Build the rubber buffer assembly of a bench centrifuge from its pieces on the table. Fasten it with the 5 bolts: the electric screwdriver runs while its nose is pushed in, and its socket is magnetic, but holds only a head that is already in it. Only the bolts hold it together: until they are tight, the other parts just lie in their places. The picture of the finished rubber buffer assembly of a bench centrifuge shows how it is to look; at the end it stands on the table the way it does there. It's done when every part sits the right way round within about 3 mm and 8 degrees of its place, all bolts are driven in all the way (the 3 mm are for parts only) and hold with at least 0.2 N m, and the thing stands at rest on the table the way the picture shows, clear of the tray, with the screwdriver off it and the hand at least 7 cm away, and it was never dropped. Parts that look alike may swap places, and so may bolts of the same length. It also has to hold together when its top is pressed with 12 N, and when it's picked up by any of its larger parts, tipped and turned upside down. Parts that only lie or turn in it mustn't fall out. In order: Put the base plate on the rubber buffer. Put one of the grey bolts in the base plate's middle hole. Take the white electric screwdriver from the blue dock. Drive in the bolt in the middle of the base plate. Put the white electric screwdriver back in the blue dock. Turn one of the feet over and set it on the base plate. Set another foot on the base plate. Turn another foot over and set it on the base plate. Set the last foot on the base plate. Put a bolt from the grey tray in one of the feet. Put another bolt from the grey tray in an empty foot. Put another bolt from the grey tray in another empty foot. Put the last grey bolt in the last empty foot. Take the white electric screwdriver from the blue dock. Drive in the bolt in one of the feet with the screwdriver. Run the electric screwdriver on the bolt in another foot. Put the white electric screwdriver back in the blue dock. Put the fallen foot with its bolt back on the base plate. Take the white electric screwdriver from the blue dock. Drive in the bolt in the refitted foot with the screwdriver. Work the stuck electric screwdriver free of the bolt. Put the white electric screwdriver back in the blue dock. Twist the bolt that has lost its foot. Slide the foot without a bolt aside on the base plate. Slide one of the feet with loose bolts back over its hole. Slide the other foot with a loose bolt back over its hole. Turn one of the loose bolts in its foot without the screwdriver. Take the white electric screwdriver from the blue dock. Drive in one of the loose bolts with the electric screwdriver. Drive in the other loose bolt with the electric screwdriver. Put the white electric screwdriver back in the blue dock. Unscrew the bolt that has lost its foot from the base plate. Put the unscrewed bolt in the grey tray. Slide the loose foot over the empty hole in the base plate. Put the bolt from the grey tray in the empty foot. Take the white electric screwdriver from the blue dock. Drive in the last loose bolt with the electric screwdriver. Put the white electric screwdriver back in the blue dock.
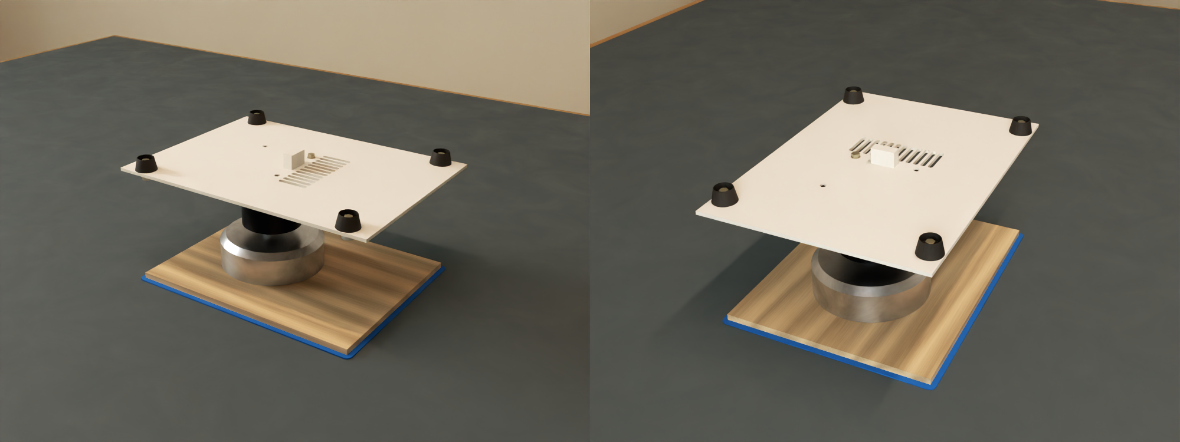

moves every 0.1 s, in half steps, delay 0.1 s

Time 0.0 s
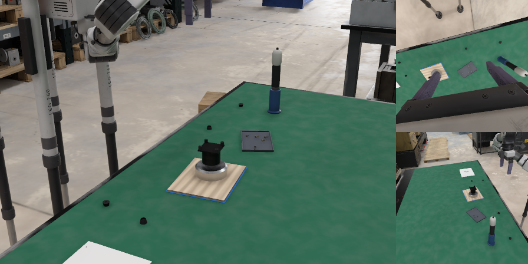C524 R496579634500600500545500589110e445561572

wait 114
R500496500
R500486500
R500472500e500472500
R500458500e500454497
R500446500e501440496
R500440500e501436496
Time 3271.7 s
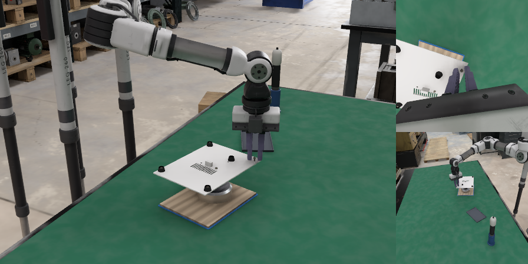C524 R532644530500600500595500468014e444563539

R499502502501616498500
R500502500501618498500
R500500500500618500500
R500498500500616500500
R499498502500616500500
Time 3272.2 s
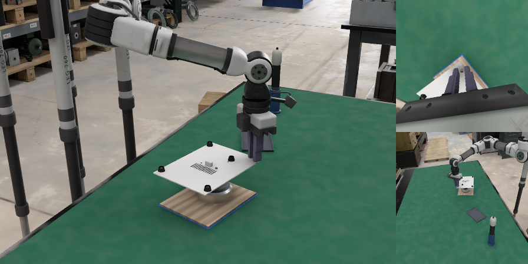C524 R531644530500600500524500403014e444562539

R500498500501616498500
R500500500501616498500
R500500500500618500500
R500500500500618500500
R500500500500616500500
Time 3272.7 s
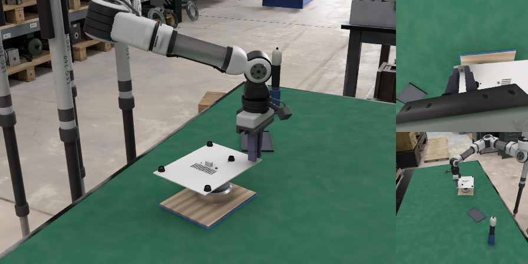C524 R531644530501600500431501428014e445559540

R498502499501616498500
R501502498503616500500
R501500498503618500500
R500498500500618500500
R498498499500616500500
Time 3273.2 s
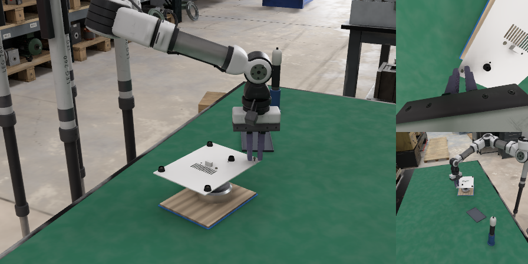C524 R531644530501600500402501520014e446556540

R500500500500616500500
R500500500500604500500
R499500502500564500500
R500500500500524500486
hold
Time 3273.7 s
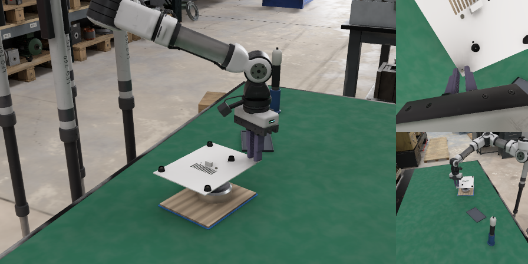C524 R531644530501600499445501583014e447553541

R500500500
hold
R500500500500486500500
R500500500500446500500
R500500500500406500500e492520497
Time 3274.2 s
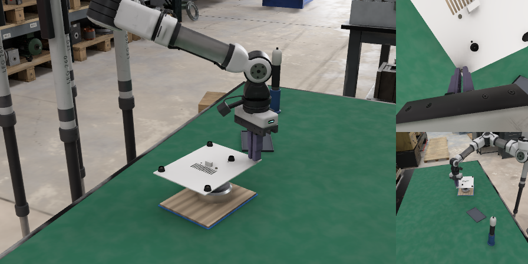C524 R531644530501600499440501580006e447553540

R500500500500386500500
R500500500500384500500
R500500500499384502500
R500500500499384502500
R500502500499384502500
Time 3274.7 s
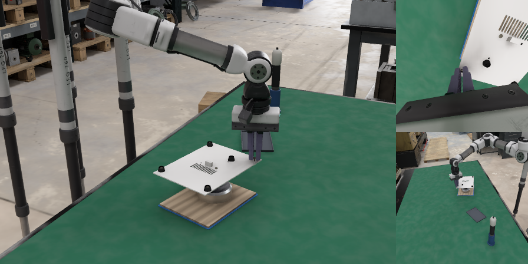C524 R531644530501600500400501496006e445557540

R500502500500384500500
R500502500500384500500
R500502500500382500500
R500502500499382502500
R498502499498384499500
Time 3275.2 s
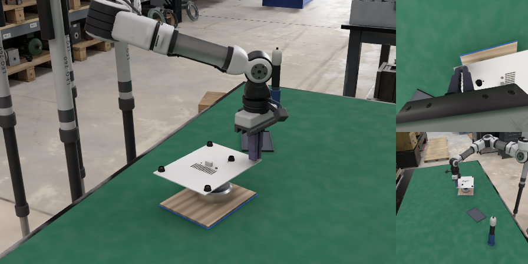C524 R531644530501600501451501413006e445560539

R498502499498384499500
R498502499500384500500
R500502500499382502500
R500502500499382502500
R500502500497384500500
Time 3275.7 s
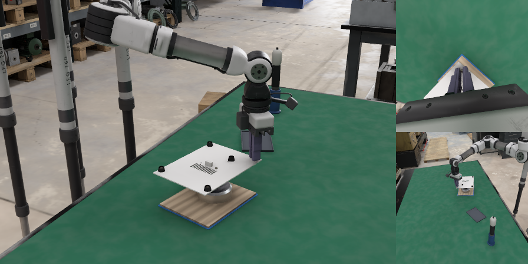C524 R532644530500600501547500412006e444562539

R498502499497384500500
R498502499500384500500
R498502499500382500500
R498502499499382502500
R500502497497384500500
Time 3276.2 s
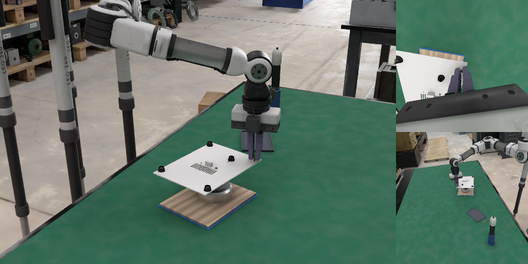C524 R531644530501600500600499492006e443564539

R501502498499384502500
R501502498500384500500
R500502497500382500500
R500502497498396499500
R500502497497436500500
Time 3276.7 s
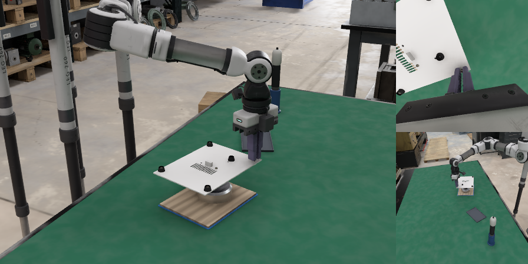C524 R531644530500600500560499580006e443565539

hold
hold
hold
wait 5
R501502498500502500515
R501502498500502500506
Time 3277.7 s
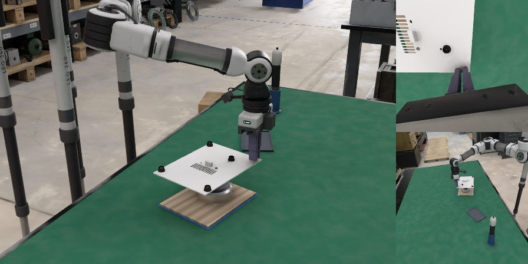C524 R531644530500600500544500590006e443565539

hold
hold
hold
hold
hold
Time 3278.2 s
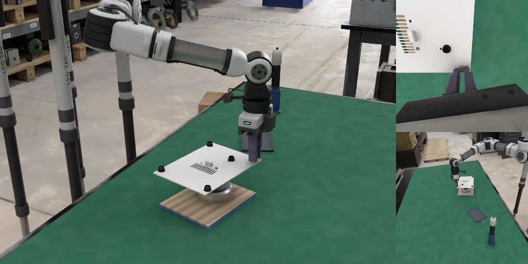C524 R531644530500600500545500589012e443565539

R500500500500532500500
R500500500500576500500
R500500500501606498500
R502500501501614498500e500502500
R500500500500616500500
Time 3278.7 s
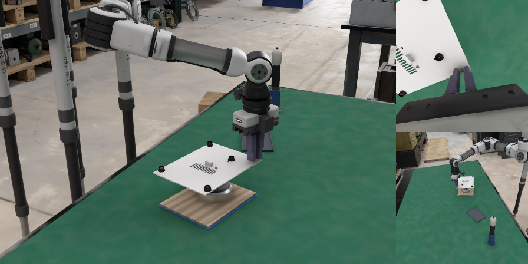C524 R531644530501600500588500547012e443565539

R500500500500618500500
R500498500500618500500
R499500502501616498500
R500500500501616498500
R500500500501616498500
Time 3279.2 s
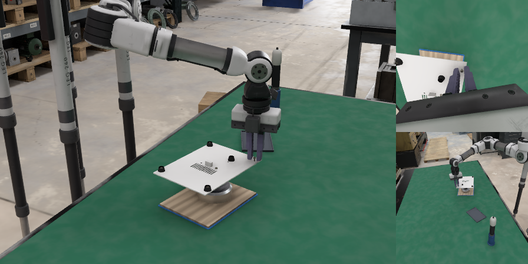C524 R531644530500600500587500450012e444563539

R501500498500618500500
R500500500500618500500
R502500501501616498500
R502498501501616498500
R500498500503616500500e500498500
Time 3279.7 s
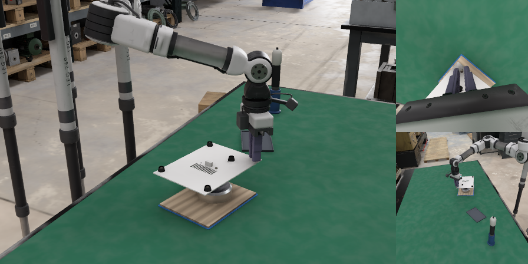C524 R532644530501600500504500400012e444561539

R500498500502616501500
R498500499500616500500
R500500500500618500500
R500500500500618500500
R499500502501616498500
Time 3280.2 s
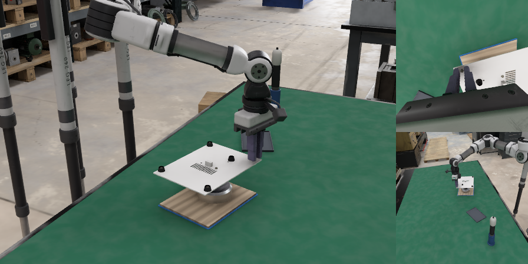C524 R531644530501600500418501443012e445559540

R499500502500616500500
R498500499500618500500
R501500498500618500500
R500502500501616498500e502494501
R502500501501616498500
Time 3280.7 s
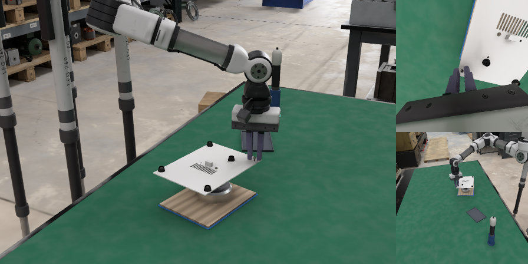C524 R531644530501600499408501539012e446555540

R500500500503614500500
R500498500502584501500
R500500500500542500488
hold
hold
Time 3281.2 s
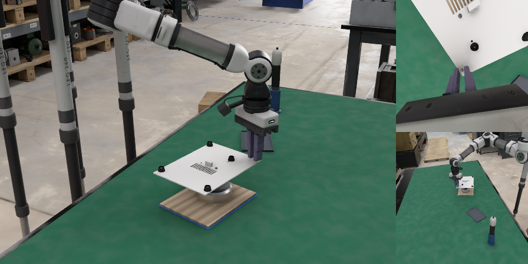C524 R531644530501600499445501584012e447553541

hold
hold
R500500500
R500500500500498500500
R500500500500468500500
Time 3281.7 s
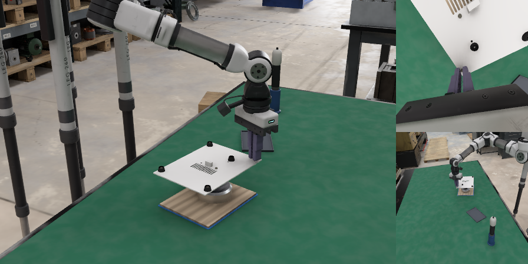C524 R531644530501600499444501583006e447554541

R500500500500426500500
R500500500500394500500
R500500500499384502500
R500500500497384500500
R500500500498384499500
